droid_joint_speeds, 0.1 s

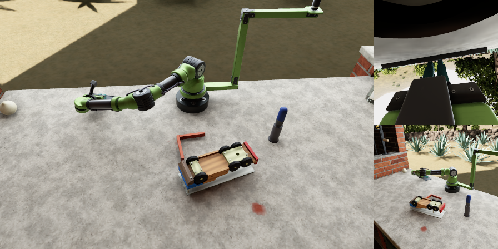R joints 40 88 -71 74 -6 86 -105, -52 -467 781, -85 18 -50, -21 -98 0, 12. Camera 1060 -115 1685, -70 6 -71, 7 100 1

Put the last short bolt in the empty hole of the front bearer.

[-0.02, -0.01, 0.00, 0.06, 0.02, -0.04, 0.01, 1.00]
